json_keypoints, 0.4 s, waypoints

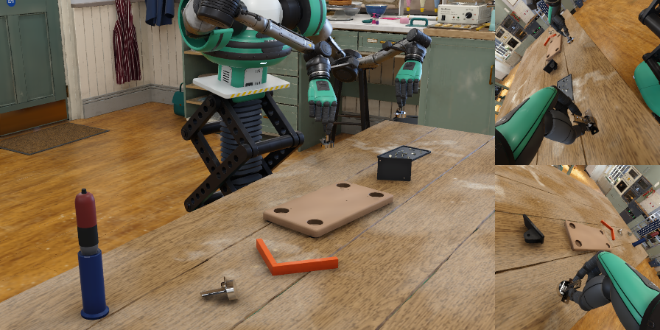R 481 -112 114, 0 -1 -100, 81 -59 0, 4, tips 15 33 124, 16 59 125, 7 44 65, -10 42 57, -22 41 52. L 405 323 109, 0 0 -100, -36 93 0, 3, tips 15 -34 124, 16 -60 125, 7 -44 66, -10 -42 58, -22 -41 53. Base. Camera 1716 -1441 594, -73 61 -31, 65 76 -1
{"right": {"points": [481.6, -111.4, 234.0, 471.7, -105.1, 113.9, 491.1, -119.4, 114.0], "thumb": [15.1, 32.5, 123.6], "index": [15.7, 59.1, 125.1], "middle": [6.9, 44.1, 64.7], "ring": [-9.7, 42.1, 57.4], "little": [-21.7, 41.4, 52.2]}, "left": {"points": [404.6, 322.4, 229.0, 400.9, 333.6, 109.0, 409.2, 311.8, 109.0], "thumb": [14.9, -33.8, 124.0], "index": [15.5, -60.3, 125.4], "middle": [6.8, -43.9, 66.0], "ring": [-10.2, -42.5, 58.0], "little": [-21.9, -41.1, 52.5]}, "base": [0.0, 0.0, 0.000]}

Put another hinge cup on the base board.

{"right": {"points": [481.7, -111.2, 262.6, 473.4, -106.1, 142.6, 489.5, -118.0, 142.7], "thumb": [15.5, 38.8, 121.8], "index": [16.4, 52.5, 123.0], "middle": [6.8, 44.1, 65.0], "ring": [-10.5, 41.8, 57.6], "little": [-21.3, 40.7, 52.4]}, "left": {"points": [404.6, 322.3, 262.2, 401.5, 332.1, 142.3, 408.6, 313.5, 142.2], "thumb": [15.0, -40.3, 122.1], "index": [16.5, -53.3, 123.4], "middle": [6.7, -43.8, 66.4], "ring": [-10.4, -42.3, 58.2], "little": [-21.4, -41.1, 52.9]}}
